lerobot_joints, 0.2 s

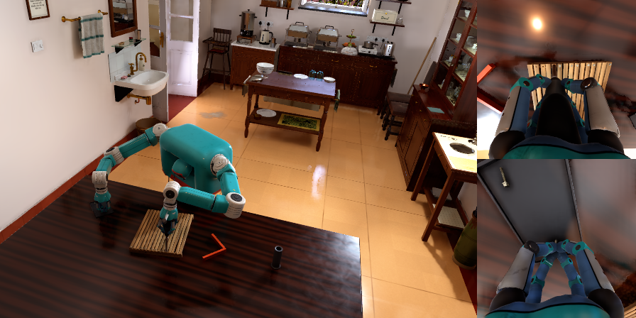R joints 66 32 -50 79 66 -99 -51, 535 -156 780, 0 1 -100, -23 97 1, 0, tips 0 -7 121, 7 0 121, 0 6 121, -6 0 121. L joints 65 72 -43 109 -93 98 43, 470 331 918, 14 0 -99, 98 -11 14, 22, tips 0 18 122, 19 0 122, 0 -17 122, -15 0 122. Torso joints 341. Base. Camera 1261 1415 2069, -66 -57 -49, -69 72 8
{"right_j1.pos": 66.1, "right_j2.pos": 31.7, "right_j3.pos": -50.4, "right_j4.pos": 78.7, "right_j5.pos": 66.1, "right_j6.pos": -99.1, "right_j7.pos": -51.5, "right_grip.pos": 0, "right_thumb_x.pos": 0.0, "right_thumb_y.pos": -7.1, "right_thumb_z.pos": 121.0, "right_index_x.pos": 6.7, "right_index_y.pos": 0.0, "right_index_z.pos": 121.0, "right_middle_x.pos": 0.0, "right_middle_y.pos": 6.4, "right_middle_z.pos": 120.7, "right_ring_x.pos": -5.6, "right_ring_y.pos": 0.0, "right_ring_z.pos": 120.6, "left_j1.pos": 64.7, "left_j2.pos": 72.0, "left_j3.pos": -43.2, "left_j4.pos": 109.3, "left_j5.pos": -93.3, "left_j6.pos": 97.5, "left_j7.pos": 43.2, "left_grip.pos": 18, "left_thumb_x.pos": 0.0, "left_thumb_y.pos": 18.1, "left_thumb_z.pos": 122.3, "left_index_x.pos": 19.4, "left_index_y.pos": 0.0, "left_index_z.pos": 122.0, "left_middle_x.pos": 0.0, "left_middle_y.pos": -17.4, "left_middle_z.pos": 122.1, "left_ring_x.pos": -15.1, "left_ring_y.pos": 0.0, "left_ring_z.pos": 121.8, "t1.pos": 340.7, "forward.pos": 0.0, "left.pos": 0.0, "turn_left.pos": 0.0}

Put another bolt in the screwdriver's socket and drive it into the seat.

{"right_j1.pos": 67.4, "right_j2.pos": 31.5, "right_j3.pos": -49.9, "right_j4.pos": 78.5, "right_j5.pos": 66.8, "right_j6.pos": -100.2, "right_j7.pos": -51.2, "right_grip.pos": 9, "right_thumb_x.pos": 0.0, "right_thumb_y.pos": -13.1, "right_thumb_z.pos": 123.0, "right_index_x.pos": 12.4, "right_index_y.pos": 0.0, "right_index_z.pos": 122.9, "right_middle_x.pos": 0.0, "right_middle_y.pos": 12.0, "right_middle_z.pos": 123.4, "right_ring_x.pos": -11.8, "right_ring_y.pos": 0.0, "right_ring_z.pos": 123.1, "left_j1.pos": 64.5, "left_j2.pos": 72.0, "left_j3.pos": -43.6, "left_j4.pos": 109.4, "left_j5.pos": -94.2, "left_j6.pos": 97.5, "left_j7.pos": 43.3, "left_grip.pos": 6, "left_thumb_x.pos": 0.0, "left_thumb_y.pos": -4.0, "left_thumb_z.pos": 108.7, "left_index_x.pos": -11.6, "left_index_y.pos": -2.0, "left_index_z.pos": 101.9, "left_middle_x.pos": 2.0, "left_middle_y.pos": 15.6, "left_middle_z.pos": 97.2, "left_ring_x.pos": 13.9, "left_ring_y.pos": -2.0, "left_ring_z.pos": 101.8, "t1.pos": 340.6, "forward.pos": -0.1, "left.pos": 0.0, "turn_left.pos": 0.0}
